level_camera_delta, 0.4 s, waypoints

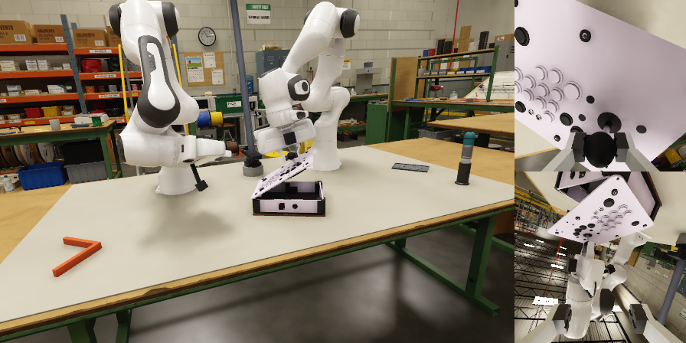R -120 201 852, 83 24 50, -56 34 76, 56. L 102 235 949, 22 97 -7, 95 -20 24, 26. Camera 1172, -2 29 96, 100 5 0

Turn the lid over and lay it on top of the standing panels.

R500500500 L528535495504500529474
